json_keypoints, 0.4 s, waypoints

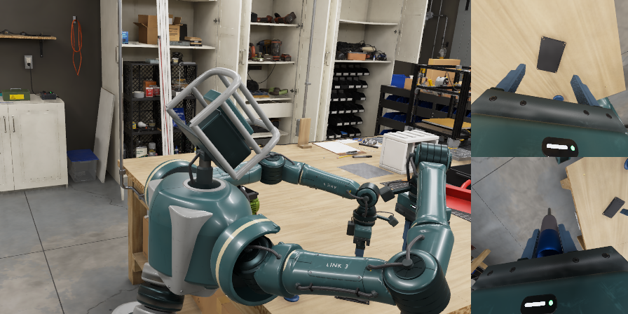R 370 -339 347, 0 0 -100, 18 98 0, 35. L 553 -15 128, 0 1 -100, -71 -71 0, 90. Base. Camera -422 -919 795, 48 83 -28, 87 -49 6
{"right": {"points": [369.4, -339.4, 467.0, 364.9, -366.3, 346.9, 374.7, -312.1, 347.0]}, "left": {"points": [553.6, -16.4, 247.7, 514.3, -54.5, 127.5, 592.4, 23.5, 127.9]}, "base": [0.0, 0.0, 0.000]}

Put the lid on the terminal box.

{"right": {"points": [369.4, -339.1, 468.1, 368.0, -348.8, 348.1, 371.6, -329.1, 348.2]}, "left": {"points": [552.5, -15.3, 155.3, 513.3, -53.7, 35.1, 591.3, 24.4, 35.4]}, "base": [0.0, 0.1, 0.000]}
